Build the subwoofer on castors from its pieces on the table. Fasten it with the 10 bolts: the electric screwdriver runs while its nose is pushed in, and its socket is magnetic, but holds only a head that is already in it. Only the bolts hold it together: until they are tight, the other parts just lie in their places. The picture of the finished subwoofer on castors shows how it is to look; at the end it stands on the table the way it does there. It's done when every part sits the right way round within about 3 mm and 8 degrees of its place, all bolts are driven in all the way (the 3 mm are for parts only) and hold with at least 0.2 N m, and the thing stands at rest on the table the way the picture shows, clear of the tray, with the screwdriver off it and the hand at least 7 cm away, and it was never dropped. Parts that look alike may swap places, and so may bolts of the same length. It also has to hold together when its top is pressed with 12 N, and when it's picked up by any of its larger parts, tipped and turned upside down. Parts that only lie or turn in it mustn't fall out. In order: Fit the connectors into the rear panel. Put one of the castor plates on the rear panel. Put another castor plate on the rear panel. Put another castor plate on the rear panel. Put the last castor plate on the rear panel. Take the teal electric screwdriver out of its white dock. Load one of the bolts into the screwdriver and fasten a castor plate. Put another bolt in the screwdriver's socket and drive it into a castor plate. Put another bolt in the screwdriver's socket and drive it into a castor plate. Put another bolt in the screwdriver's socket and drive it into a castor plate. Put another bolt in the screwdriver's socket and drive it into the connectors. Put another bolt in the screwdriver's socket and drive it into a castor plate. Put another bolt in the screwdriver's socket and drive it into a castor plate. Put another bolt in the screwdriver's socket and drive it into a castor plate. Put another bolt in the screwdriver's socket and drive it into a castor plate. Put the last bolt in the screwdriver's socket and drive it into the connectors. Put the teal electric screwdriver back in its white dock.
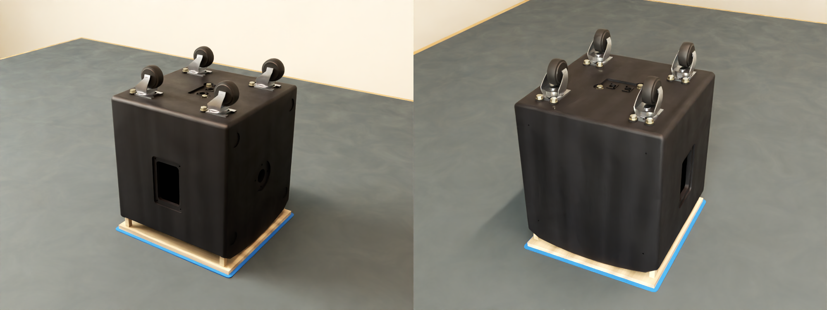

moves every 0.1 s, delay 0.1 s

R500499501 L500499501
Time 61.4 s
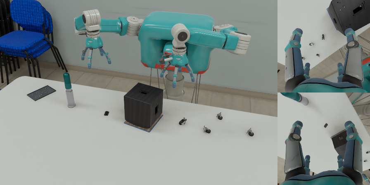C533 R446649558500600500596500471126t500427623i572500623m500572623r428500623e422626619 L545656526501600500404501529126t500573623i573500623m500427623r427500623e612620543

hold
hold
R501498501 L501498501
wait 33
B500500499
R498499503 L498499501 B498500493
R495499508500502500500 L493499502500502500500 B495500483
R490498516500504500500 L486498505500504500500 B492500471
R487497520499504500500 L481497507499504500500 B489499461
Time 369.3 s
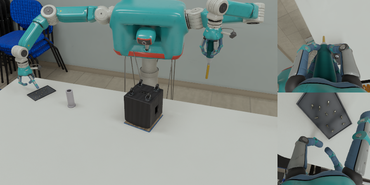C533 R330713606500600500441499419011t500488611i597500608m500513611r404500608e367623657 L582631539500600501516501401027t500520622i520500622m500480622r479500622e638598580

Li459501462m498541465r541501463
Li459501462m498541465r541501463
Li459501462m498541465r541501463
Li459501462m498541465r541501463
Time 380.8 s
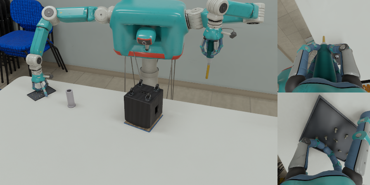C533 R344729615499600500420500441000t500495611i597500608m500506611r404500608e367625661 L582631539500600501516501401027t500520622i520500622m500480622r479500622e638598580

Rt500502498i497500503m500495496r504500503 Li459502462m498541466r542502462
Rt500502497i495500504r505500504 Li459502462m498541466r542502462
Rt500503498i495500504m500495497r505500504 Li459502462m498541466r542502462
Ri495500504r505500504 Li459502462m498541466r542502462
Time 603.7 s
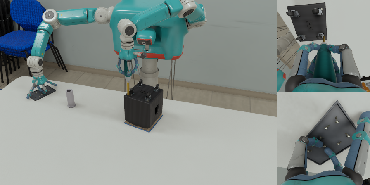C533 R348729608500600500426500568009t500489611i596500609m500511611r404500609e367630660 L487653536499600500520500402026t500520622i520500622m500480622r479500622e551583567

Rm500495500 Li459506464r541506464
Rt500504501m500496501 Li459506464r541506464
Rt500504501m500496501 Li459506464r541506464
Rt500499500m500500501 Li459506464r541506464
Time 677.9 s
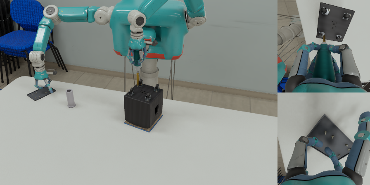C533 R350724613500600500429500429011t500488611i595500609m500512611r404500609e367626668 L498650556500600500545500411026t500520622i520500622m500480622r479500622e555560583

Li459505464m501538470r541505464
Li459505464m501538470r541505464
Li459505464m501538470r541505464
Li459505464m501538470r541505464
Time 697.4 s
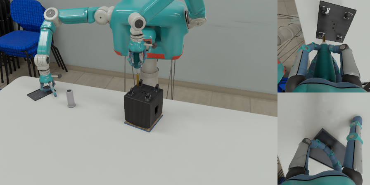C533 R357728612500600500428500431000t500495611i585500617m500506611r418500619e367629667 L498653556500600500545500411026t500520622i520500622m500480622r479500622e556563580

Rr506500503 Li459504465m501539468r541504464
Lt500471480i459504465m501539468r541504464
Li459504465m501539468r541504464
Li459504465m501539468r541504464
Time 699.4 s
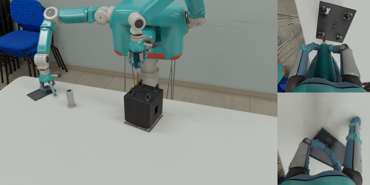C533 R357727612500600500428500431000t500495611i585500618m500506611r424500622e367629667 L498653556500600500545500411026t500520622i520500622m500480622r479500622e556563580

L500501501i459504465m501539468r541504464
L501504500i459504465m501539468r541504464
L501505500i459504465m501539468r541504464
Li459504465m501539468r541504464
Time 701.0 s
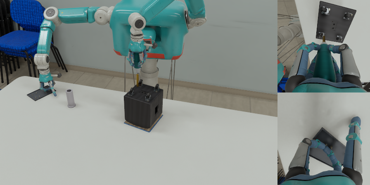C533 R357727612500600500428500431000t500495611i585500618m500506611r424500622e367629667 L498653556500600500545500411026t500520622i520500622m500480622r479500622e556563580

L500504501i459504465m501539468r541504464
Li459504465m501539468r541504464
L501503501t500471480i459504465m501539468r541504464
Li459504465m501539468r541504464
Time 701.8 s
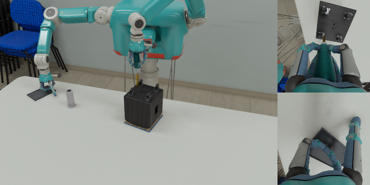C533 R357727612500600500428500431000t500495611i585500618m500506611r424500622e367629667 L498653556500600500545500411026t500520622i520500622m500480622r479500622e556563580

Li459504465m501539468r541504464
Li459504465m501539468r541504464
L501503501i459504465m501539468r541504464
Li459504465m501539468r541504464
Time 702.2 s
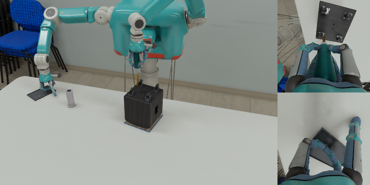C533 R357727612500600500428500431000t500495611i585500618m500506611r424500622e367629667 L498653556500600500545500411026t500520622i520500622m500480622r479500622e556563580

Li459504465m501539468r541504464
L500504501i459504465m501539468r541504464
Li459504465m501539468r541504464
Lt500471480i459504465m501539468r541504464
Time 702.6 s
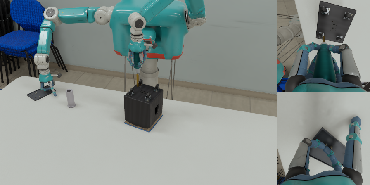C533 R357727612500600500428500431000t500495611i585500618m500506611r424500622e367629667 L498653556500600500545500411026t500520622i520500622m500480622r479500622e556563580

Li459504465m501539468r541504464
Li459504465m501539468r541504464
Li459504465m501539468r541504464
Li459504465m501539468r541504464e505508489
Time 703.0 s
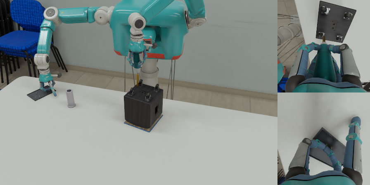C533 R357727612500600500428500431000t500495611i585500618m500506611r424500622e367629667 L498653556500600500545500411026t500520622i520500622m500480622r479500622e556563580

Lt500470480i459504466m501539469r541504464
Li459504465m501539468r541504464
Li459504465m501539468r541504464
L501503501i459504465m501539468r541504464
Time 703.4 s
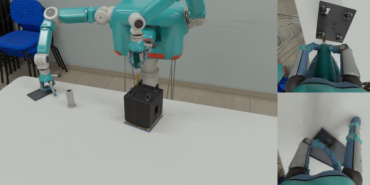C533 R357727612500600500428500431000t500495611i585500618m500506611r425500622e367629667 L498653556500600500545500411026t500520622i520500622m500480622r479500622e558564577

Lt500471480i459504465m501539468r541504464
R502497499 L501502500i459504465m501539468r541504464
R505494497499500498500 L501496501i459504465m501539468r541504464
R511488494497499496500 L501489501t500470479i459504465m501539468r541504464
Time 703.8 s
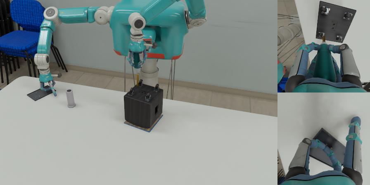C533 R358727611501600499428500431000t500495611i584500618m500506611r425500622e367628667 L498652556500600500545500411026t500520622i520500622m500480622r479500622e558564577

R520480491495498494500 L500479501501500501500i459504465m501539468r541504464
R527473487493498492500 L496471502501501503500i458504464m501539468r541504464
R530468486492497490500 L489478505502504507500i459504464m501539468r541504464
R532467485491497489500 L481490508503506512500i459504465m501539468r541504464
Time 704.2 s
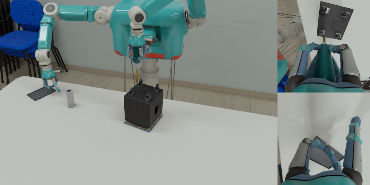C533 R371715605515598489431502428000t500495611i584500618m500506611r425500622e367620669 L494644558493600503542506409026t500520622i520500622m500480622r479500622e561562578

R533467484491497489500 L475501509504508516500i459504465m501539468r541504464
R533467485491497490500 L472509510504510519500i459504464m501539468r541504464
R532469485491497490500t500506495 L471512510503510520500i458504464m501539468r541504464
R533472484491497489500 L471512510503509520500i459504464m501539468r541504464
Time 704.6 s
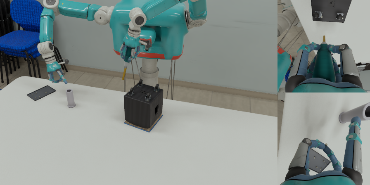C533 R384703599528593478434502425000t500495611i584500618m500506611r425500622e369611669 L483648561470595510527518406026t500520622i520500622m500480622r479500622e564569571

R536480482491497489500 L471512510502509520500i459504465m501539468r541504464
R538488480491497490500 L471512511501509521500i459504465m501539468r541504464
R541494479490498490500 L471513511501509521500i459504464m501539468r541504464
R542497479490498490500 L471514510501508520500i459504464m501539468r541504464
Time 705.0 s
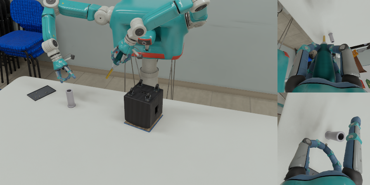C533 R400697590543584468438502422000t500495611i584500618m500506611r425500622e368615669 L470654566445581518507526404026t500520622i520500622m500480622r479500622e565581563

R542498479491498490500 L471516510500507518500i459504465m501539468r541504464
R538500482491498491500 L470518511499505515500i459504465m501539468r541504464
R531503486493498493500 L469521511500503509500i459504465m501539468r541504464
R521505491495499495500 L471523512500501504500i459504464m501539468r541504464
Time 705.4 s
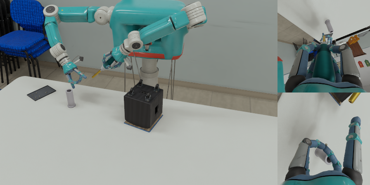C533 R417698582555573459440500420000t500495611i584500618m500506611r425500622e367629666 L456663570431568523494526404026t500520622i520500622m500480622r479500622e559596558

R510505496497499497500 L475521510i459504465m501539468r541504464
R503504499 L481516508i459504465m501539468r541504464
L487509506i459504465m501539468r541504464
L493504503i459504465m501539468r541504464
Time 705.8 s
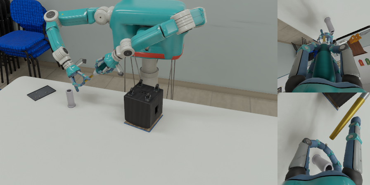C533 R420700581557571458441500419000t500495611i584500618m500506611r425500622e367633665 L447671573430567523494526404026t500520622i520500622m500480622r479500622e550602560

Li459504465m501539468r541504464
Li459504465m501539468r541504464
Li459504465m501539468r541504464
Li459504464m501539468r541504464
Li459504464m501539468r541504464
Li459504464m501539468r541504464
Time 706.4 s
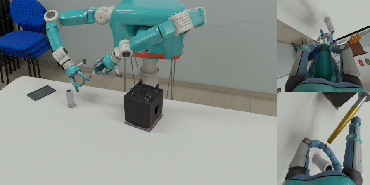C533 R420700581557571458441500419000t500495611i584500618m500506611r425500622e367633665 L446671573430568523494526404026t500520622i520500622m500480622r479500622e549603560

Li459504465m501539468r541504464
Li459504464m501539468r541504464
Li459504464m501539468r541504464
Li459504464m501539468r541504464
Li459504464m501539468r541504464
Li459504464m501539468r541504464
Li459504464m501539468r541504464
Li459504464m501539468r541504464
Li459504464m501539468r541504464
Li459504464m501539468r541504464
Li459504464m501539468r541504464
Li459504464m501539468r541504464
Li459504464m501539468r541504464
Li459504464m501539468r541504464
Li459504464m501539468r541504464
Li459504464m501539468r541504464
Rt500506496 Li459504464m501539468r541504464
Li459504464m501539468r541504464
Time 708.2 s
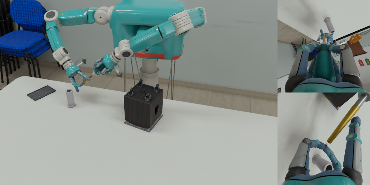C533 R420700581557571458441500419000t500496611i584500618m500506611r425500622e367633665 L446671573430568523494526404026t500520622i520500622m500480622r479500622e549603560

Li459504464m501539468r541504464
Rm500488489 Li459504464m501539468r541504464
Li459504464m501539468r541504464
Li459504464m501539468r541504464
L500499500i459504464m501539468r541504464
L500501499i459504464m501539468r541504464
L499503499i459504465m501539469r541504465
L498503500i459504464m501539468r541504464
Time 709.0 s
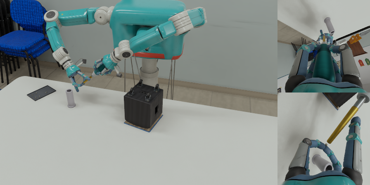C533 R420700581557571458441500419000t500496611i584500618m500506611r425500622e367633665 L446672572430568523494526404026t500520622i520500622m500480622r479500622e549604560

L498502501i459504464m501539468r541504464
L498500501i459504464m501539468r541504464
L499499501i459504465m501539469r541504465
Li459504465m501539469r541504465
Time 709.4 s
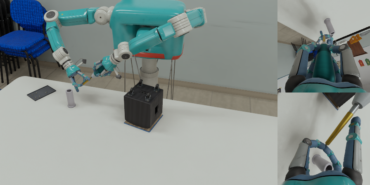C533 R420700581557571458441500419000t500496611i584500618m500506611r425500622e367633665 L445674572430568523494526404026t500520622i520500622m500480622r479500622e547605560

Li459504464m501539468r541504464
Li459504464m501539468r541504464
Li459504464m501539468r541504464
L500497500i459504465m501539469r541504465
Li459504465m501539469r541504465
Li459504464m501539468r541504464
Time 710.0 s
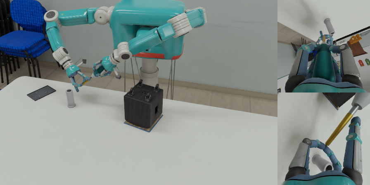C533 R420700581557571458441500419000t500496611i584500618m500506611r425500622e367633665 L445674572430568523494526404026t500520622i520500622m500480622r479500622e547605560

Li459504464m501539468r541504464
L500498501i459504464m501539468r541504464
Li459504465m501539469r541504465
L500498501i459504465m501539469r541504465
L500498501502498500500i459504465m501539469r541504465
L500498501507494498500i459504465m501539469r541504465
R500497500 L500498501511489496500i459504465m501539469r541504465
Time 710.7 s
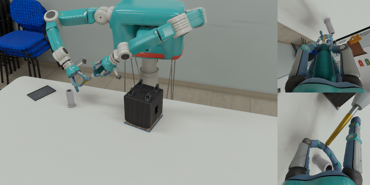C533 R420700581557571458441500419000t500496611i584500618m500506611r425500622e367633665 L445674572430567523496528404026t500520622i520500622m500480622r479500622e547606560

Rt500505496 L500498501513487496500i459504465m501539469r541504465
R500498501 L501498502514487496500i459504465m501539469r541504465
L501498501514487496500i459504465m501539469r541504465
L500498501514487496500t500470480i459504465m501539469r541504465
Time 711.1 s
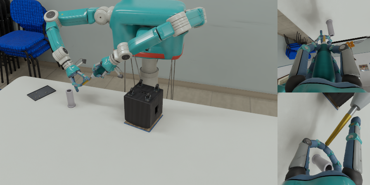C533 R420700581557571458441500419000t500496611i584500618m500506611r425500622e367633665 L445674573429567523516547413026t500520622i520500622m500480622r479500622e546604561

L500498501514488495500i459504465m501539469r541504465
L500498501514488495500i459504465m501539469r541504465
L500497500513487496500i459504464m501539468r541504465
Rm500487489 L499497501513487496500i459504464m501539469r541504465
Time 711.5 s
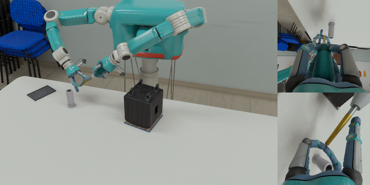C533 R420700581557571458441500419000t500496611i584500618m500506611r425500622e367633666 L445675572430567523535561429026t500520622i520500622m500480622r479500622e546603562

L500498502514488496500i459504465m501539469r541504465
L500498502514488496500i459504465m501539469r541504465
L501498501514487496500i459504464m502539468r541504465
L500498501513487496500i458504464m502539469r541504465
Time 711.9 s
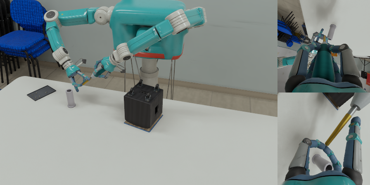C533 R420700581557571458441500419000t500495611i584500618m500506611r425500622e367633666 L445674572429566524551571452026t500520622i520500622m500480622r479500622e545602562

L500498501513487496500i458504464m502539469r541504465
L500498501512489496500i459504464m502539469r541504465
L500498500507494498500i459504464m502539469r541504465
Li458504464m502539469r541504465
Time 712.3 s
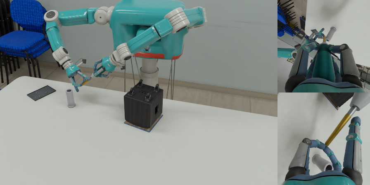C533 R420700581557571458441500419000t500495611i584500618m500506611r425500622e367633666 L445675573429566523562575475026t500520622i520500622m500480622r479500622e544601563

Li458504464m502539469r541504465
Li458504464m502539469r541504465
Li459504464m502539469r541504465e495493505
Li459504464m502539469r541504465
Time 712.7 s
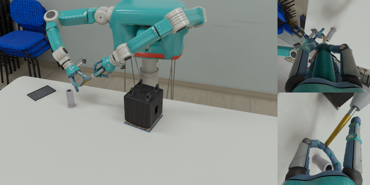C533 R420700580557571458441500419000t500495611i584500618m500506611r425500622e367633666 L445675572429566523562575476026t500520622i520500622m500480622r479500622e543600564

Rm500487488 Li458504464m502539469r541504465
Li458504464m502539469r541504465
L501498501498502500500i459504464m502539469r541504465
L500498502496504501500i459504464m502539469r541504465
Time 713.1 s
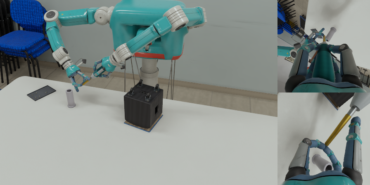C533 R420700580557571458441500419000t500495611i584500618m500506611r425500622e367633666 L445675572429567523561574473026t500520622i520500622m500480622r479500622e543599564

L500497502493507503500i458504463m502539468r541504465
L500498501491509503500i458504463m502539468r541504465
L500498500489511504500i459504464m502539469r541504465
L500498501488512504500i459504464m502539469r541504465
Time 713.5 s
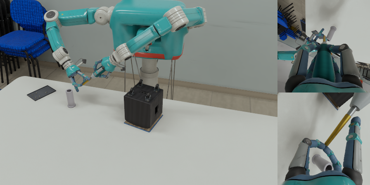C533 R420700581557571458441500419000t500495611i584500618m500506611r425500622e367633666 L445675572429566524554573457026t500520622i520500622m500480622r479500622e543600564

L500498501491508503500i459504464m502539469r541504465
Li458504464m502539469r541504465
Li459504464m502539469r541504465
Li459504464m502539469r541504465
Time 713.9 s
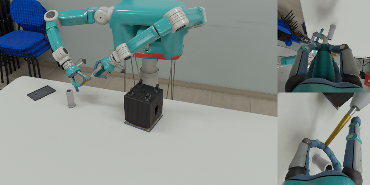C533 R420700581557571458441500419000t500495611i584500618m500506611r425500622e367633666 L444675573429567523549570448026t500520622i520500622m500480622r479500622e544600563

Li459504464m502539469r541504465
Li459504464m502539469r541504465
Li459504464m502539469r541504465
Li459504464m502539469r541504465
R501499500t500503498m500493494 Li459504464m502539469r541504465
Rt500499500m500499500 Li459504464m502539469r541504465
Rt500498500m500502500 Li458504464m502539469r541504465
Rt500497500m500503500 Li459504464m502539469r541504465
Rt500496500m500505500 Li459504464m502539468r541504465
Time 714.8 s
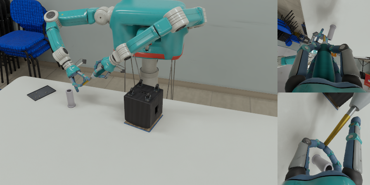C533 R420700580557571458441500419000t500494611i584500618m500506611r425500622e367633665 L444675573429567523549570448026t500520622i520500622m500480622r479500622e543600564

Rt500494500i503500498m500506500r494500497 Li459504464m502539468r541504465
Ri507500495r488500494 Lt500470479i459504464m502539469r541504465
Ri507500494m500502500r488500493 Li458504464m502539469r541504465
R499499501i504500497r489500493 Li458504464m502539469r541504465
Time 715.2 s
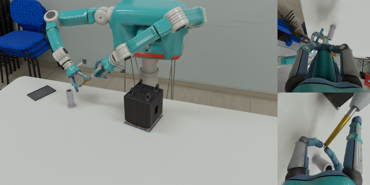C533 R420700580557571458441500419011t500488611i588500615m500512611r416500618e367633665 L444675573429566524548570448026t500520622i520500622m500480622r479500622e543600563

Ri503500497 Li459504464m502539469r541504465
R498501502i504500497r494500495 Li459504464m502539469r541504465
R496503502r497500497 Li459504464m502539469r541504465
R495503502r497500497 Li458504464m502539469r541504465
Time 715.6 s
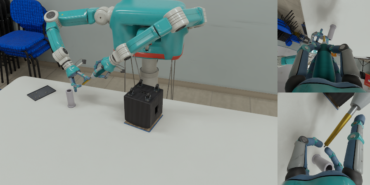C533 R419701581557571458441500419011t500487611i590500614m500512611r409500613e367634666 L444675573429566524548570448026t500520622i520500622m500480622r479500622e543600563

R495502502i503500497r496500497 Li458504464m502539469r541504465
R496501502i503500497r496500497 Li459504464m502539469r541504465
Ri503500497 Li459504464m502539469r541504465
Ri504500496r497500497 Li459504464m502539469r541504465
